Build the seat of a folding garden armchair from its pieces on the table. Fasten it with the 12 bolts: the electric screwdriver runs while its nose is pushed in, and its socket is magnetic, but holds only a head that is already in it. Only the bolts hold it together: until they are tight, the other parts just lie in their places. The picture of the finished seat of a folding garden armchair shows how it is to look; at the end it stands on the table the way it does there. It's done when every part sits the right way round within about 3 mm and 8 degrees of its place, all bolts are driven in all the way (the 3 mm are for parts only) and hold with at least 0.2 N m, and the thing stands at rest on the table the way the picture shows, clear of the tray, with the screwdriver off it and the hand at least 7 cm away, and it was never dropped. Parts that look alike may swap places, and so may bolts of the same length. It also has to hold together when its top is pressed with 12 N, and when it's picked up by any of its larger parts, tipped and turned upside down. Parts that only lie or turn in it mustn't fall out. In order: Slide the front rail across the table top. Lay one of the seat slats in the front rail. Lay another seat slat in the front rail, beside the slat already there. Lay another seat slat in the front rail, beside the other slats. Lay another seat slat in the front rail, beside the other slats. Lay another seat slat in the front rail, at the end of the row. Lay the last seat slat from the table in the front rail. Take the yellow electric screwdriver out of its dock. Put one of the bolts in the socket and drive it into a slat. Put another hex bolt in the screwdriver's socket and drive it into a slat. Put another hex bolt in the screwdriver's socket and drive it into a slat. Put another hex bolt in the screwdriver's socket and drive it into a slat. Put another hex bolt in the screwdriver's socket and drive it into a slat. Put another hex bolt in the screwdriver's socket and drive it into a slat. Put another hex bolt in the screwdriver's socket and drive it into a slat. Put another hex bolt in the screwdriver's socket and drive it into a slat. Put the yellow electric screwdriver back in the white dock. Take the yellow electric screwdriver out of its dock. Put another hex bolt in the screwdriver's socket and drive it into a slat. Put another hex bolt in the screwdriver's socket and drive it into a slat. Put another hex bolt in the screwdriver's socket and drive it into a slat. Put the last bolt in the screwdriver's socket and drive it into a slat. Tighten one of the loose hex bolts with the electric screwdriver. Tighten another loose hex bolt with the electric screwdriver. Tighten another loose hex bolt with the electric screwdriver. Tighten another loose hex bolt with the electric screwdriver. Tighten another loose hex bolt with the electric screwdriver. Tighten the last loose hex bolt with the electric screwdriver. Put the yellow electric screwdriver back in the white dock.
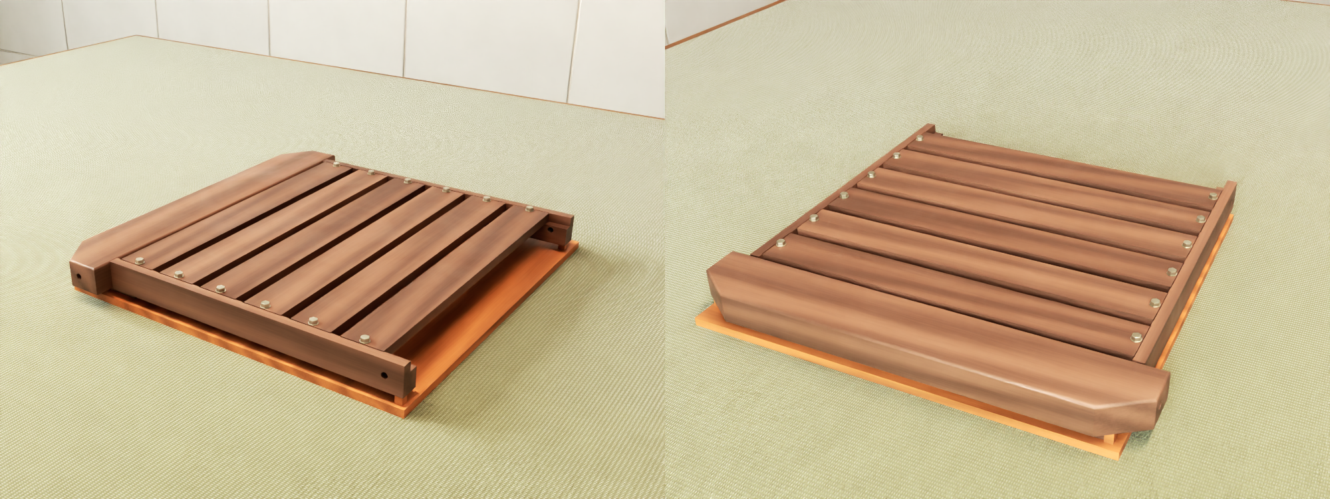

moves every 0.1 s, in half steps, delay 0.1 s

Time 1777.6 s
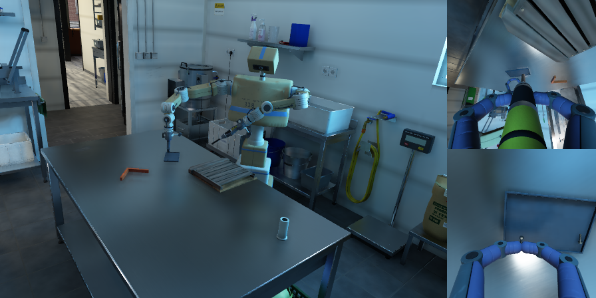C522 R422716770501600499513499401000t500493630i500506630e438626818 L518669742425566512486502401024t500522630i500481630e624607739

R549446483499506479500
R560448479499508477500e503474479
R568462476498510475500e504478476
R571472474498508475500
R575482473498508475500e509488473
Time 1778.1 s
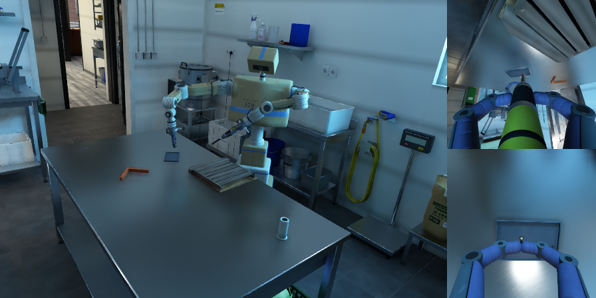C522 R436705765519598497505496400000t500493630i500506630e437621816 L518669741426566512486502401024t500522630i500481630e624607739

R577492475501508476500
R575492473499508477500e509494473
R577492472499508477500
R574488472499508477500
R574488472501506476500
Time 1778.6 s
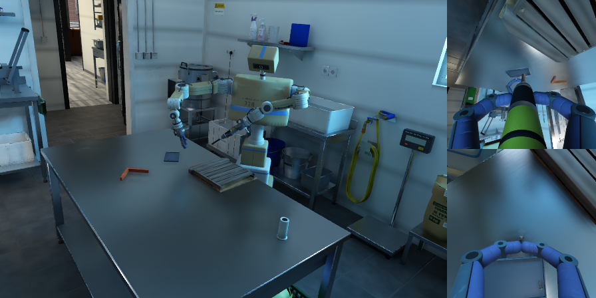C522 R455702757538592495497495400000t500493630i500506630e439619810 L518669741425566512486502401024t500522630i500481630e624606739

R574488472501506476500
R574490474502508477500
R575490473502508477500e512516478
R571490474500506478500 L495500503500498500500
R557490478501504483500 L481510503503494498500
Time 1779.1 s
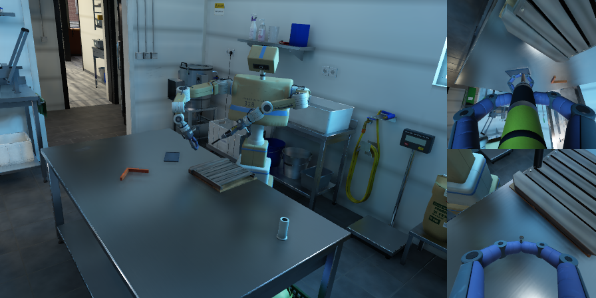C522 R475700748557582493490499401000t500493630i500506630e442623805 L518669742425566512486501401024t500522630i500481630e624607739

R538492485500504488500 L469516503505494497500
L470522505503496498500
R507496503 L479516504502498499500
L492504503
R504496502
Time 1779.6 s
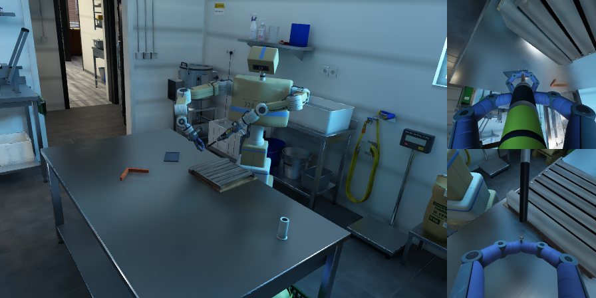C522 R483699745563577492487500401000t500493630i500506630e444625803 L511674742426567511489505401024t500522630i500481630e616611742

hold
hold
hold
hold
hold
hold
hold
hold
Ri500496497
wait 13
L500500504
L498502504
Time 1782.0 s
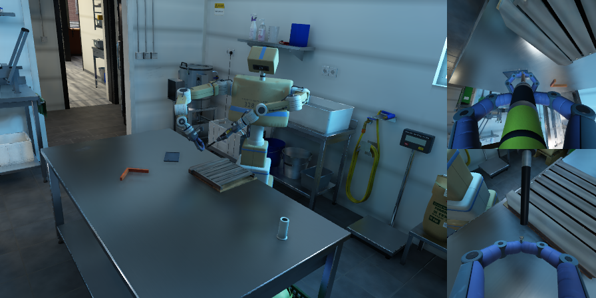C522 R483699745563577492487500401000t500493630i500506630e444625803 L510674742426567511490505401024t500522630i500481630e616611742

L496506505
L494506506
L494506506
L496504505
R504494502 L498502504
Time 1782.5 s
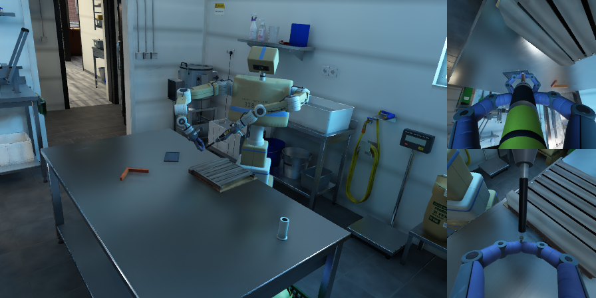C522 R483699745563577492487500401000t500493630i500506630e444625803 L508677743426567511489505401024t500522630i500481630e614613743

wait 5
Lt500480489
hold
hold
hold
L504496502
hold
hold
hold
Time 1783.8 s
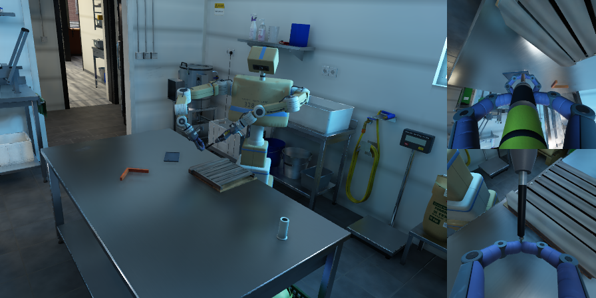C522 R483699745563577492487500401000t500493630i500506630e444625803 L508677743426567511490505401024t500522630i500481630e613613743

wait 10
L501496502
Lt500480488
L501498502
L501498502
hold
hold
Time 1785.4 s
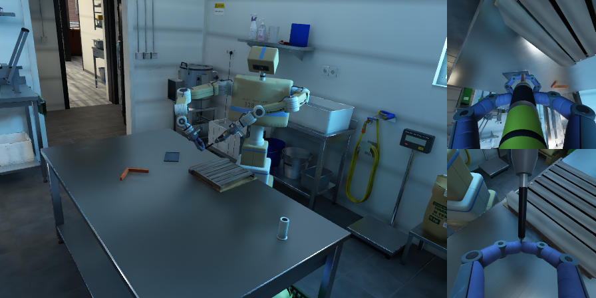C522 R483699745563577492487500401000t500493630i500506630e444625803 L507678743426567511490505401024t500522630i500481630e613613743

L502494503
hold
L504496502
hold
L504498502
hold
L502494503
L502494503
L503496501
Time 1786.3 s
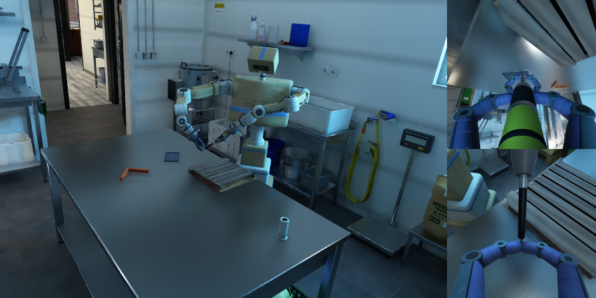C522 R483699745563577492487500401000t500493630i500506630e444625803 L507678743426567511490505401024t500522630i500481630e613613744

hold
hold
L505496504
hold
hold
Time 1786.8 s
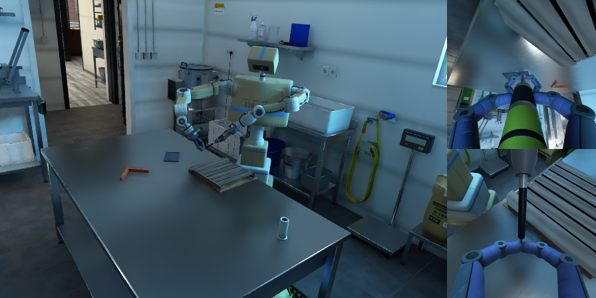C522 R483699745563577492487500401000t500493630i500506630e444625803 L507678743426567511490505401024t500522630i500481630e613614744

L501494502
L502496503507494500500
L502496503512490500500
L504498502498502501500
L503496501481516503500
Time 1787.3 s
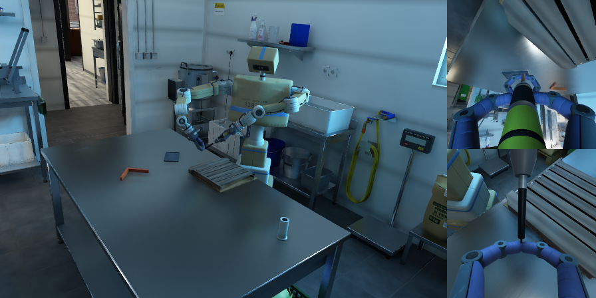C522 R483699745563577492487500401000t500493630i500506630e444625803 L507678743426566511494509401024t500522630i500481630e613614743

L504496502488510500500
L504496502506494498500
hold
L503496501500500500500
hold
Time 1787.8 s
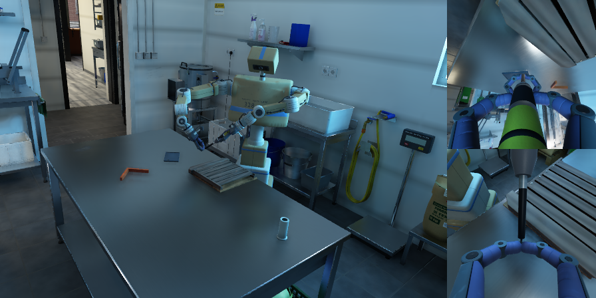C522 R483699745563577492487500401000t500493630i500506630e444625803 L507678743426567511491506401024t500522630i500481630e613614743

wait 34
R504498502t500501500i500498499
Rt500501500i500499500
R502498503t500498500i500502500
Rt500495500i500505500
Rt500492500i500508500
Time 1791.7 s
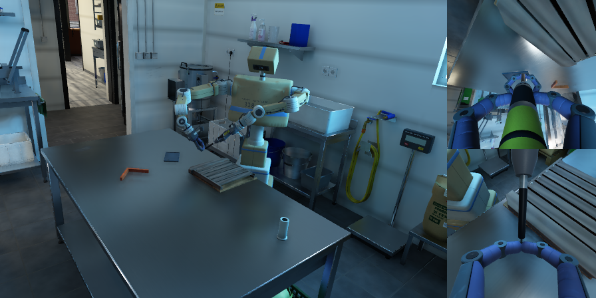C522 R483699745563577492487500401000t500492630i500507630e444625803 L507678743426567511490505401024t500522630i500481630e612614744

Rt500494500
Rt500497500i500504500
hold
Rt500499500i500501500
Ri500501500
R495488503497496499500 L513488501
R481474503492490503500i500501500 L531476500
